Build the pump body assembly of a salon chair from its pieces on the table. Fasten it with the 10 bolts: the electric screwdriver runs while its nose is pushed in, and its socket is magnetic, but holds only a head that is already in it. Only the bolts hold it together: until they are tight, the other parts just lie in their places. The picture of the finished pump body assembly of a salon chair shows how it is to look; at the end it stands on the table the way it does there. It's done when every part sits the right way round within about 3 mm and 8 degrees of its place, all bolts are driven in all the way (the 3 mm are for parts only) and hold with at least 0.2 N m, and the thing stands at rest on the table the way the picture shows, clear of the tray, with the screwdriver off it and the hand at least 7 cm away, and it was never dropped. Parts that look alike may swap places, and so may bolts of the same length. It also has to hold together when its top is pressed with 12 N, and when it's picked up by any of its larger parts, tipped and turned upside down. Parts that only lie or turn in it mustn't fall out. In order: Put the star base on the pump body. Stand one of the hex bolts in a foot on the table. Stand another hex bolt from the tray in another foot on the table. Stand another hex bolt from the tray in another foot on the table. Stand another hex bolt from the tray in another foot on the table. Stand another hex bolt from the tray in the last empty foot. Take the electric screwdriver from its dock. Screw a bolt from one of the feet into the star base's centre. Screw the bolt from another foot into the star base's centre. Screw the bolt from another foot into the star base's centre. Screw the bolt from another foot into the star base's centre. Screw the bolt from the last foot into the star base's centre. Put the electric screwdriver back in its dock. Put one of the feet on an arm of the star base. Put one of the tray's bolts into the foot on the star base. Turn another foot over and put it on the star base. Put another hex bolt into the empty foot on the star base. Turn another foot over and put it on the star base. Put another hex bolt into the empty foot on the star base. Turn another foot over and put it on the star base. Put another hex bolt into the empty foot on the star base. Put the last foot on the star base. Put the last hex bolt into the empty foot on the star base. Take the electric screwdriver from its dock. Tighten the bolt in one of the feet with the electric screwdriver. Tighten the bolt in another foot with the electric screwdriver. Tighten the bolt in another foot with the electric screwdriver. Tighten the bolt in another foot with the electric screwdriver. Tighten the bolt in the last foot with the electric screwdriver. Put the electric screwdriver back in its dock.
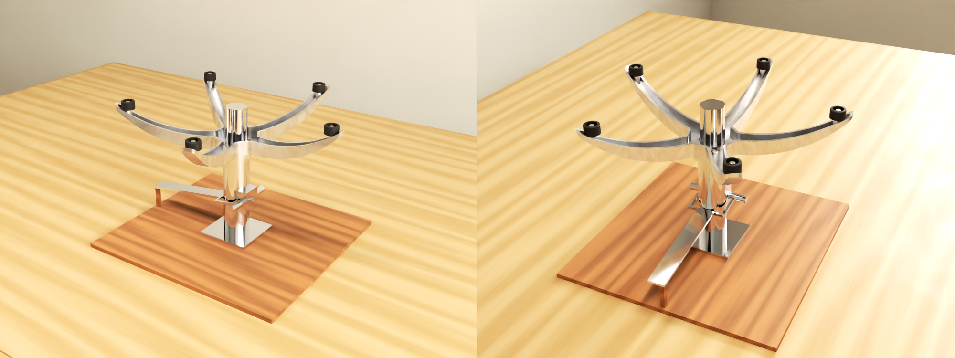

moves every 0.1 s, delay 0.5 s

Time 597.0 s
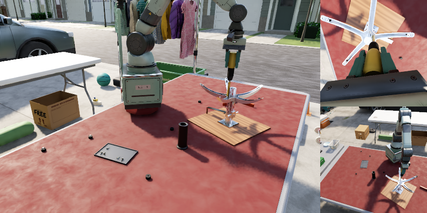C523 R583560516501600500405501533034e517459539

Re499501493
hold
R499505500
hold
hold
R500505500
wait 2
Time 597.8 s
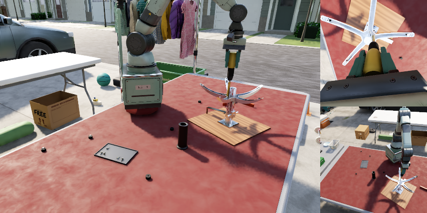C523 R583560516501600499406501533034e517459538

hold
hold
hold
hold
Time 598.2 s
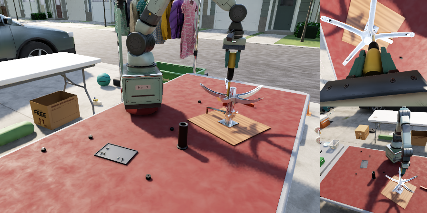C523 R583560516501600499406501533034e517458538

hold
hold
hold
hold
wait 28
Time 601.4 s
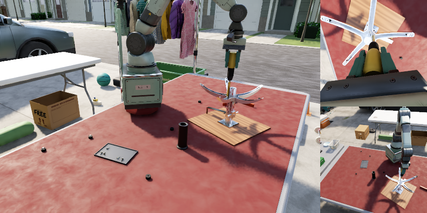C523 R583560516501600499406501533034e517459538

hold
hold
hold
hold
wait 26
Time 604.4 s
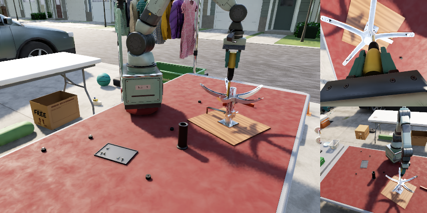C523 R583560516501600499406501533034e517459538

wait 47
R500504500
R500502500
R500499500
R500494500
R500489500
R500482501
R499476501
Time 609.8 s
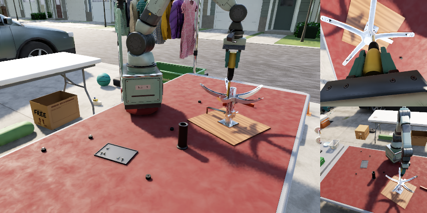C523 R583560516501600499406501533034e517459538

R498472501
R497471498
R494474492500502500500
R490478483500504500500
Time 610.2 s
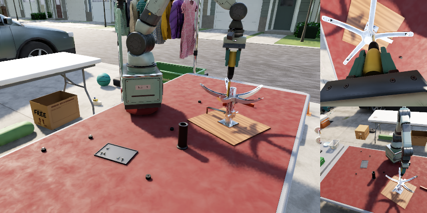C523 R583558516501600499406501533034e516458538

R484486473500506500500
R478491465500508500500
R473495460500510500500
R470496458500511500500
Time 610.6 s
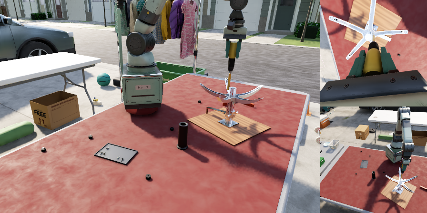C523 R582547516501600499406501533034e511455540

R467497459500511500500
R464498460500511500500
R462499463500510500500
R459498463500511501500
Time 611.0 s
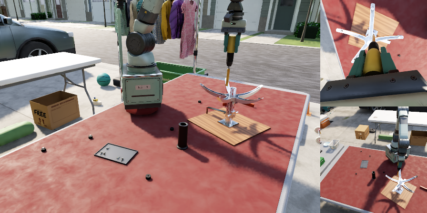C523 R576541506501600499409501540034e507454539

R458497465500511501500
R458497469500511500500
R456498471500511500500
R454498473500511500500
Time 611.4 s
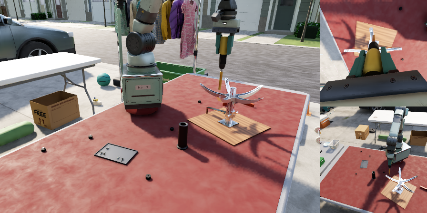C523 R563540489501600499416501554034e502453536

R452499475500511500500
R450500477499511500500
R450502480500511501500
R450502482500512501500
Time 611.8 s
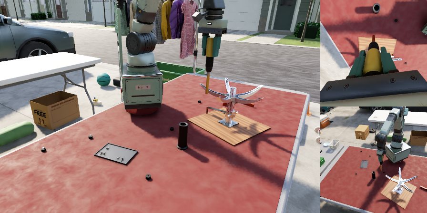C523 R546539474501600499425501567034e497452533

R448504485500512500500
R448505488500511500500
R446507491500511500500
R446509493500512501500
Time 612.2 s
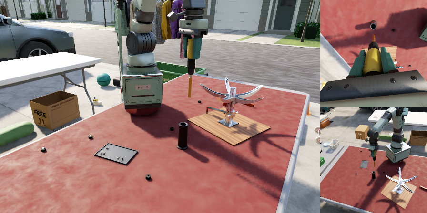C523 R526539463501600499437501578034e492451532

R448510497500512501500
R449512500500511500500
R448514503500511500500
R449515506500512500500
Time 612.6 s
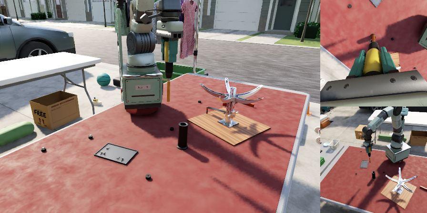C523 R505541456501600499451501587034e488451530

R450516509500512501500
R451518511500511501500
R453519513500510500500
R453521516500511500500
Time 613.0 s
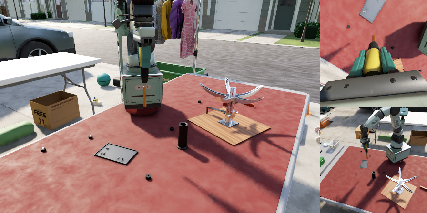C523 R483546454500600499466501594034e484451528

R454523518500511500500
R455527521500511500500
R457529522501511500500
R462529521501510501500
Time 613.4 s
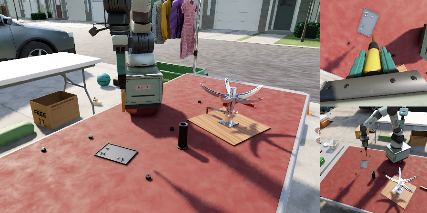C523 R462553457500600499482501598034e480452525

R466530520500510501500
R471530519500508500500
R477529516500506500500
R484527512500504500500
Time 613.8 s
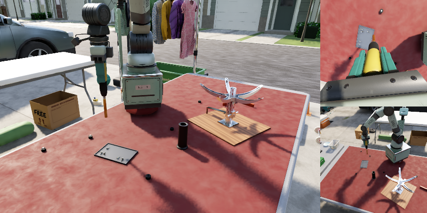C523 R443563465500600499497501600034e475454520

R492523506500503501500
R498518502
R500512501
R500507501
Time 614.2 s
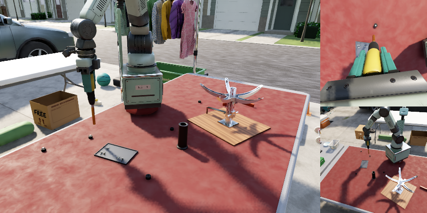C523 R428576473500600500511500599034e468458512

R500502500
hold
hold
hold
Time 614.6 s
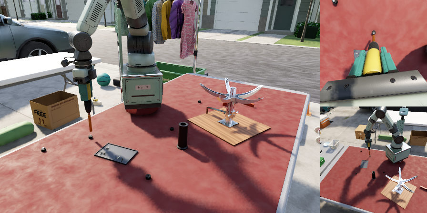C523 R424586476499600500516500599034e463462506

hold
hold
hold
hold
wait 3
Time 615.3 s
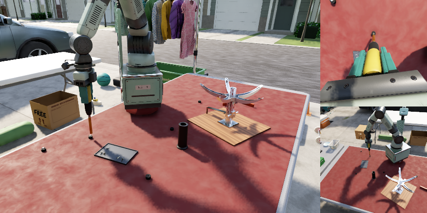C523 R424588476499600500515500599034e462463505

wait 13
R501501500500500501500
R502502500500500503500
R503503500500500504500
R503503501500500505500
R503503501501500504500
R503502500501500503500
hold
hold
hold
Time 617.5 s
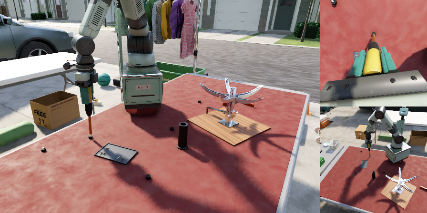C523 R425589476496600500515501599034e464463504

hold
hold
hold
hold
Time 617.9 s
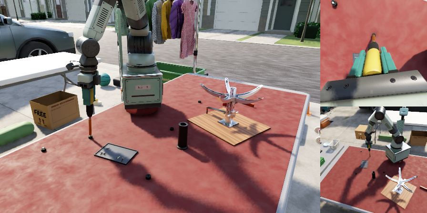C523 R426591476491600501516501599034e467464503

hold
hold
hold
R500500501
R500501501
R500501500
R500501500
R500501500
R500499500
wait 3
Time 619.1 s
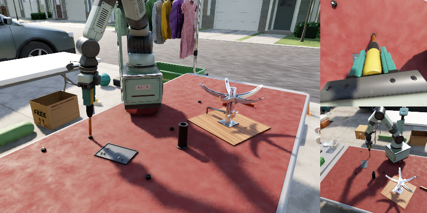C523 R426591476491600501516501599034e466464502

hold
hold
hold
hold
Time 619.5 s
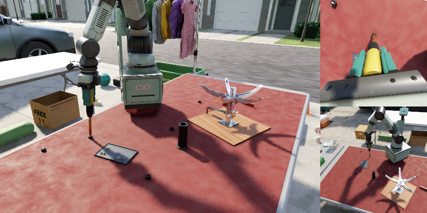C523 R426591476491600501516501599034e466464502

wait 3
R500501501
R500503501
R500504501
R500505500
hold
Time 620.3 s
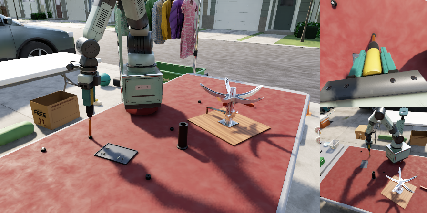C523 R426591476491600501516501599034e466464502

hold
hold
hold
R501500500
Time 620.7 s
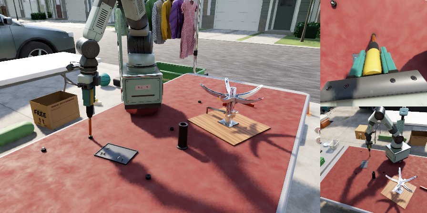C523 R425592476491600500516501599034e466464502

R501497500
R502493500
R502490500
R502487499
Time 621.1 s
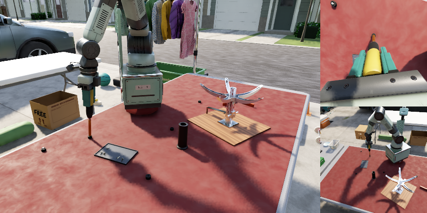C523 R425592476491600501516501599034e466464502

R503486499
R504486499
R504488499
R503491499
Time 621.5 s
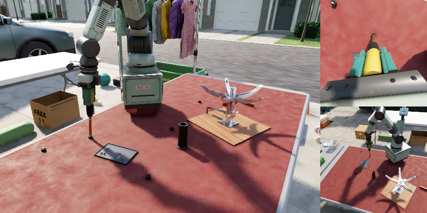C523 R426590476491600501516501599034e466464503

R502494500
R501497500
R501498500
hold
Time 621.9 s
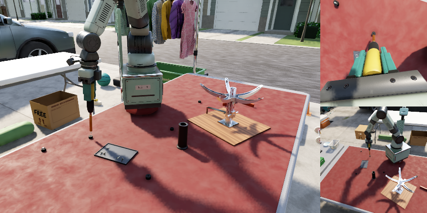C523 R427585476491600501516501599034e469461506

hold
hold
hold
hold
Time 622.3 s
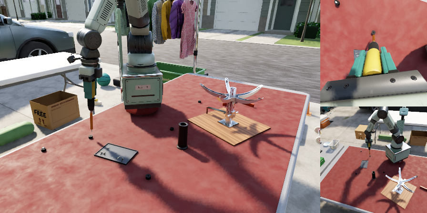C523 R428583476491600501516501599034e471460508

hold
hold
hold
hold
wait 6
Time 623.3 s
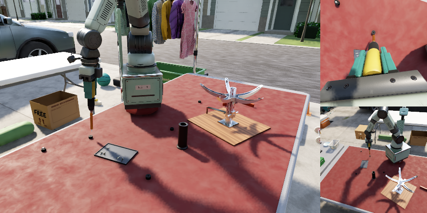C523 R428583476491600501516501599034e471460508

hold
hold
hold
hold
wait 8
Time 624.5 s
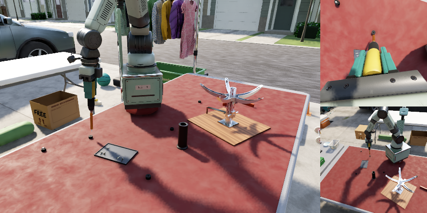C523 R428583476491600501516501599034e471460508

hold
hold
hold
hold
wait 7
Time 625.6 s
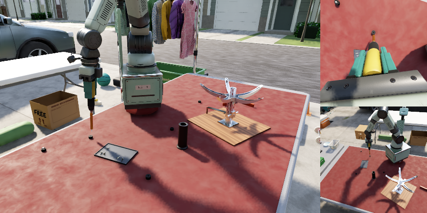C523 R428583476491600501516501599034e471460508

hold
hold
hold
hold
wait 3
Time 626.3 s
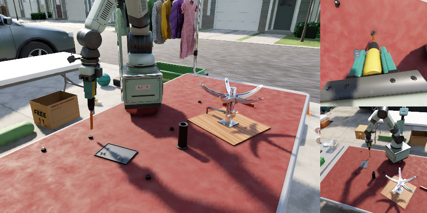C523 R428583476491600501516501599034e471460508

hold
hold
hold
hold
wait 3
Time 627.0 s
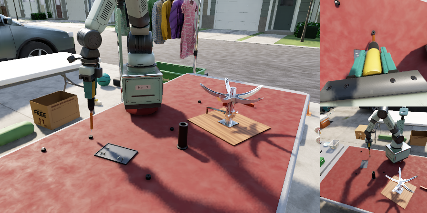C523 R428583476491600501516501599034e471460508

hold
hold
hold
hold
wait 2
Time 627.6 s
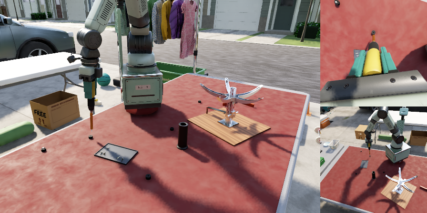C523 R428583476491600501516501599034e471460508

hold
hold
hold
hold
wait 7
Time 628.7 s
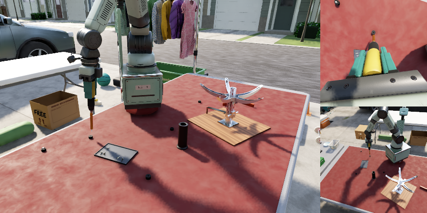C523 R428583476491600501516501599034e471460508

hold
hold
hold
hold
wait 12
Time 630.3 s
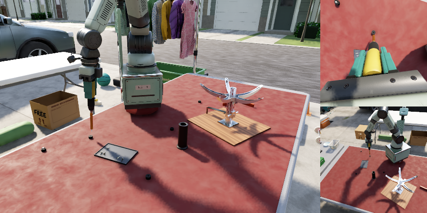C523 R428583476491600501516501599034e471460508

hold
hold
hold
hold
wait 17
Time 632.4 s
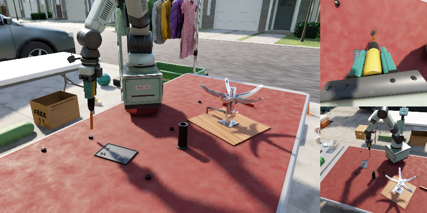C523 R428583476491600501516501599034e471460508

hold
hold
hold
hold
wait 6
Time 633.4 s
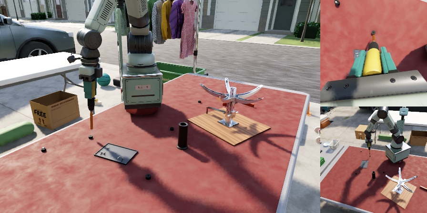C523 R428583476491600501516501599034e471460508

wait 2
R503495498500499500500
R509486493500498499500
R516476487499497499500
R522470482499496499500
R528467479499495498500
R532467477500495498500
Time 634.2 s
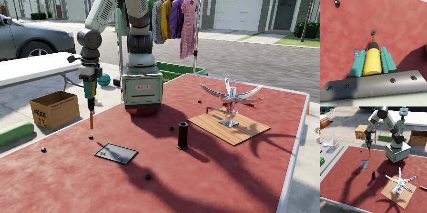C523 R428583476491600501516501599034e471460508

R535469476500494498500
R538472477500494498500
R541474478500494498500
R543476480500494498500
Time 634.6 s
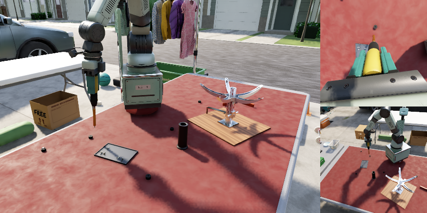C523 R434575472493600500512501599034e475457514

R545477481500494498500
R547479483500494498500
R547481485500493498500
R548482489500493498500
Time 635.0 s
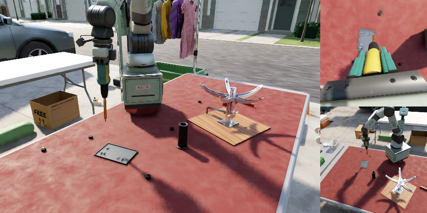C523 R449562462495600499504501600034e480454521

R550483492501494498500
R550485495501494499500
R551486497501494499500
R553486500500494499500
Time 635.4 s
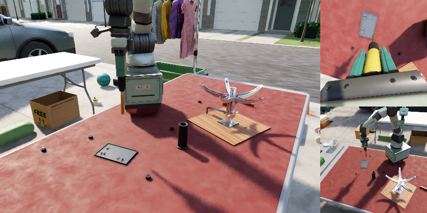C523 R467553455498600499495501600034e484453524

R551487502500495499500
R551488504501494499500
R551490506501494499500
R550491509500494500500
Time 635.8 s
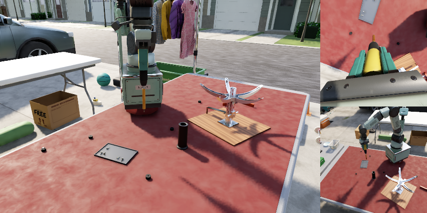C523 R488546451500600500486500599034e488453525

R549492513500495500500
R550492516501495500500
R549493518501495500500
R550493520500495500500
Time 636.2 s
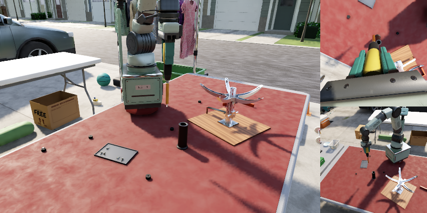C523 R509541452501600501478499597034e493453526

R547494522500495500500
R547495524500495500500
R545497525500495500500
R544497528500495500500
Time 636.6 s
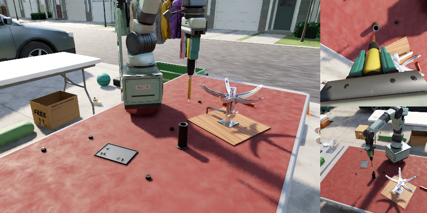C523 R530538457501600502470498595034e499454528

R542497531500495500500
R541498533500496500500
R539499534500496500500
R539500538500496500500
